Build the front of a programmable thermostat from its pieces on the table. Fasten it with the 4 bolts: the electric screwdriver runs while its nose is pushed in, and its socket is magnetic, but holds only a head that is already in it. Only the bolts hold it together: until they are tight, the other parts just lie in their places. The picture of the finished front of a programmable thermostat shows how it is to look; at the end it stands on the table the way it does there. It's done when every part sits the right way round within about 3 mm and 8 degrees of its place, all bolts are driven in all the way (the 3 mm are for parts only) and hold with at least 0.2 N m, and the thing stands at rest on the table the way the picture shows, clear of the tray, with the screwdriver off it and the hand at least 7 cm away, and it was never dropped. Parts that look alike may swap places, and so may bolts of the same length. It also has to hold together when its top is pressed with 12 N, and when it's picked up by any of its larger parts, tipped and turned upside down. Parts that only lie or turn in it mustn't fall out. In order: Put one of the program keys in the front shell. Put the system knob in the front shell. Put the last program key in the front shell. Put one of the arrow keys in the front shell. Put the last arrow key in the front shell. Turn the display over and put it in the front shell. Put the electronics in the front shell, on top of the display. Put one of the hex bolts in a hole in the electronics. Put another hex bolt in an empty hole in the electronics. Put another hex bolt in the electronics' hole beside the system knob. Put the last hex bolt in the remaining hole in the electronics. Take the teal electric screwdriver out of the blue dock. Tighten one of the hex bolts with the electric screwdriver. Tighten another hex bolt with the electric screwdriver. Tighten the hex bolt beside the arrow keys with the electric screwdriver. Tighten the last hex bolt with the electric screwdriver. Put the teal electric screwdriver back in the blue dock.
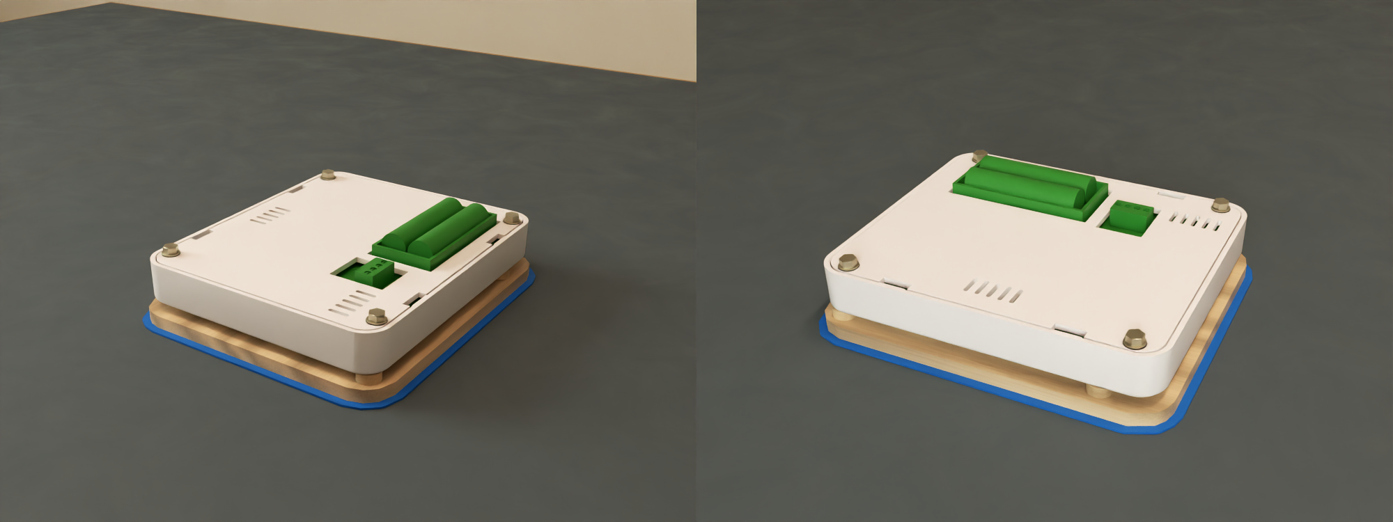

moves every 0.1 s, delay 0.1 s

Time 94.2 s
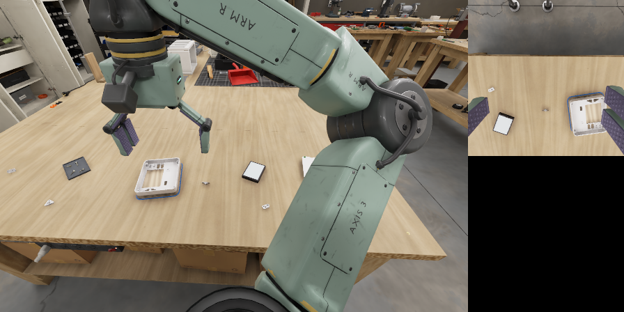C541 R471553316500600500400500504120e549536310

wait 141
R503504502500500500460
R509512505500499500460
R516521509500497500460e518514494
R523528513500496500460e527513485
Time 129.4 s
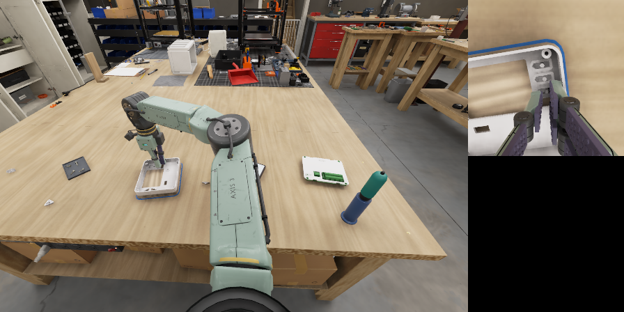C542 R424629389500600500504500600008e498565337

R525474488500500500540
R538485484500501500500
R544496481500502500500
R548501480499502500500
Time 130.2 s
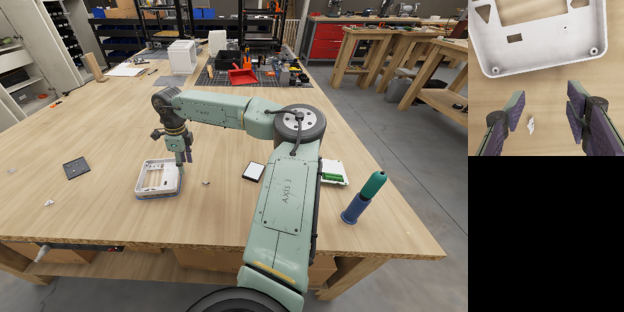C541 R456621375500600501507499600049e531555329

R543501483
R534500486499501500500e529494481
R526500490
R514501495
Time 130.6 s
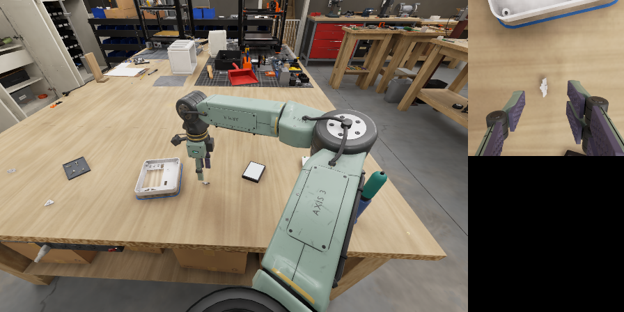C541 R473621369499600501509500600049e548554320

hold
hold
hold
hold
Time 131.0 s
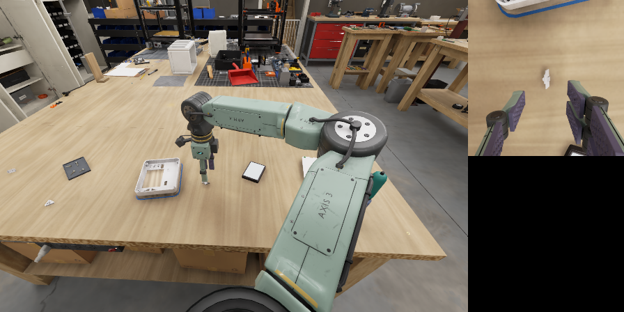C542 R475621368499600500509500600049e551553318

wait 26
R498505497
R495514491500498500500
R493520488
R495521491500498500500
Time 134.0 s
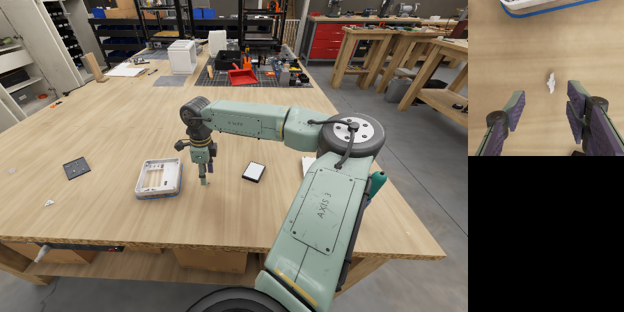C541 R474625366499600500507500600049e551554319

R497519495
R499517498
R500511499
R500504497
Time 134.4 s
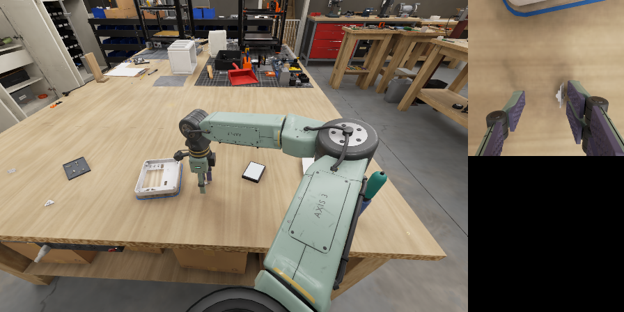C542 R473633364500600500506500600049e551558320

R500499495
R500497495
R500498495
R499500495
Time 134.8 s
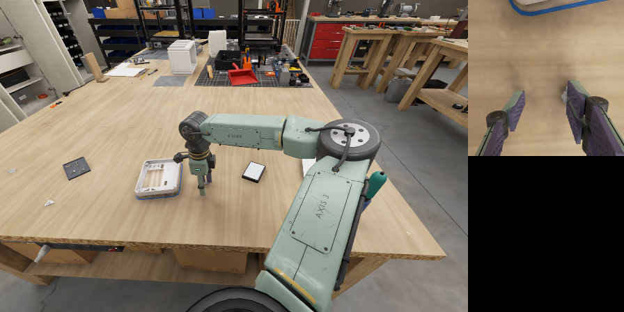C541 R473633362499600500506500600049e551558319

R499498495
R500494497
R502489502
R503485507
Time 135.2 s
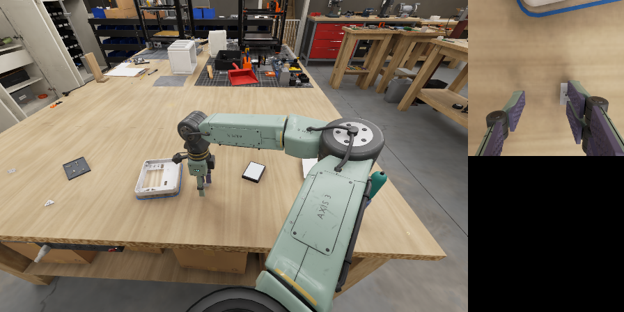C541 R472631360499600500506500600049e552557319

R505484511
R506485514
R504488512
R502494506
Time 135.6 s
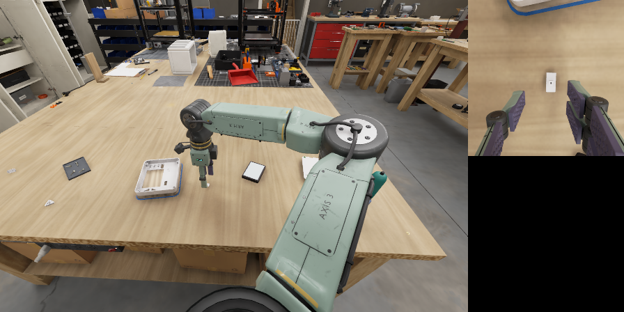C541 R475624365499600500506500600049e552554318

hold
hold
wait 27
R500502500500500500471
R501508500500501500500
